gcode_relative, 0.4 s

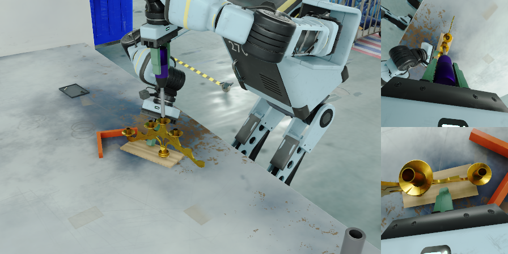R 499 20 781, 49 23 -84, 42 -91 0, 0. L 493 89 1048, -2 0 -100, 86 50 -1, 36. Base. Camera 1000 1012 1442, -48 -73 -48, -84 54 1

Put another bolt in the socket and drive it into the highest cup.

T1 G91 G1 X0.0 Y0.0 Z0.0 A0.0 B0.0 C0.0 S0.2
T2 G91 G1 X0.7 Y-0.2 Z-2.0 A0.0 B0.0 C0.0 S0.3
